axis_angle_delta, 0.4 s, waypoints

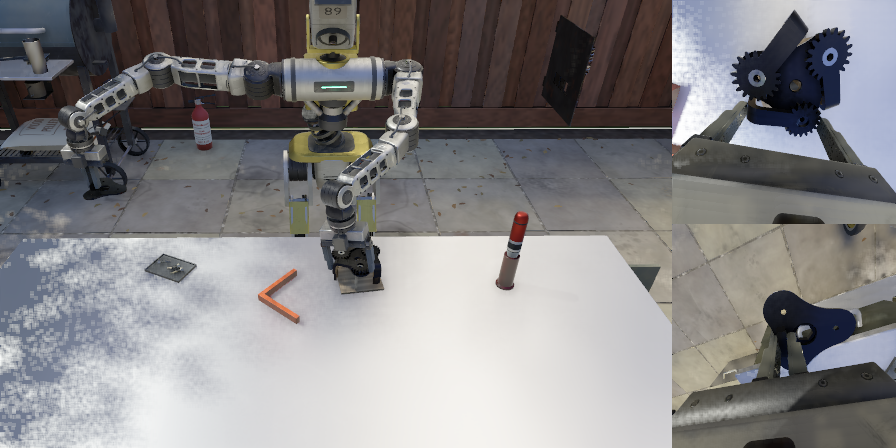R 207 -720 876, -1 0 -100, 16 99 0, 11. L 570 17 832, 6 17 -98, 35 92 18, 98. Base. Camera 1592 -83 1685, -82 5 -58, 6 100 1

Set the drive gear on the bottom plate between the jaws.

right position: 0.0 0.0 0.2; rotation: 0.98 -0.18 0.00 0.2; gripper: 0.0
left position: 0.1 0.2 -0.6; gripper: 8.8
base: 0.0 0.0 0.0
